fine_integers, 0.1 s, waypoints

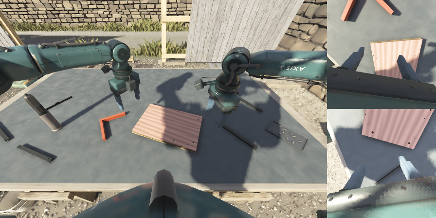R 439 -195 160, -1 0 -100, 99 14 -1, 80. L 528 149 156, -1 1 -100, 78 -62 -1, 80. Base. Head 0 43. Camera 112 0 498, 73 0 -68, 0 -100 0
43930,-19451,15987,-20581,-23675,82,8000,52751,14928,15635,-28183,-13618,75,8000,0,0,0,17,7494

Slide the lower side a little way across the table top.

44683,-19423,13398,-22321,-22090,10,8000,54385,14486,13231,-27563,-14983,-19,8000,-34,-2,0,-5,7493
